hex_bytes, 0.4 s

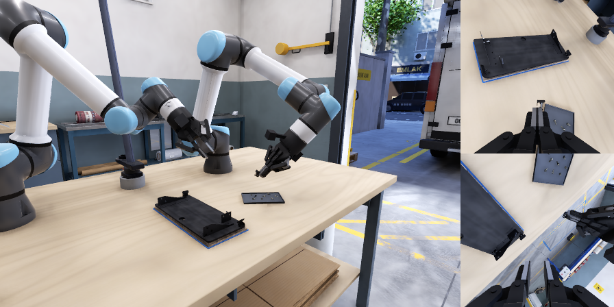R -77 164 796, 64 67 -37, 77 -60 24, 19. L 115 239 819, -65 75 5, -27 -29 92, 0. Camera 379, 0 22 98, 100 0 0

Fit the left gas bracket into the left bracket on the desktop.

8DC93E8E18F2531C10C7BB0B7EE97774296A368FFD
